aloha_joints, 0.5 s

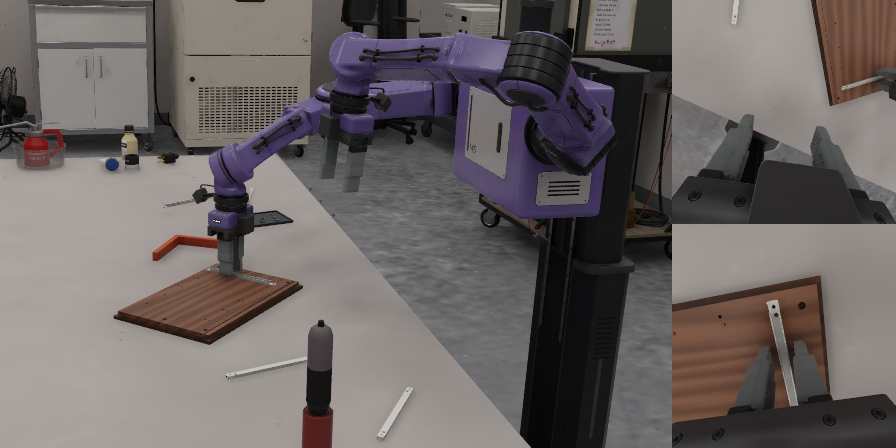R joints 84 18 78 59 -62 -90 -69, 614 -115 33, 0 0 -100, -67 -74 0, 24. L joints 131 42 64 110 89 93 -127, 460 127 274, 8 -7 -99, 34 -93 9, 64. Torso joints 706. Base. Camera 872 1626 667, -25 -92 -29, -97 25 4
[2.284, 0.726, 1.120, 1.926, 1.561, 1.626, -2.217, 0.68, 1.467, 0.313, 1.364, 1.038, -1.074, -1.565, -1.211, 0.25, 0.706, 0.000, 0.000, 0.000]

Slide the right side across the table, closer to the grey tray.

[2.003, 0.727, 1.123, 1.697, 1.483, 1.234, -1.473, 0.46, 1.587, 0.508, 1.297, 1.462, -1.074, -1.553, -0.999, 0.05, 0.704, 0.000, 0.000, 0.000]
